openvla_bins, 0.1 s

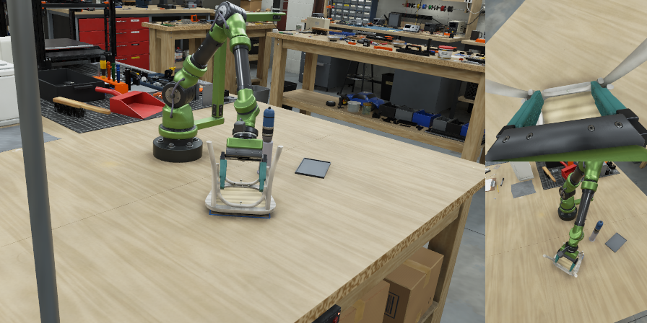R -2 62 1268, -6 96 -27, -100 -6 -1, 92. Camera 596, 6 -93 -36

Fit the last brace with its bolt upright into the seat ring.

128 128 128 128 128 128 255
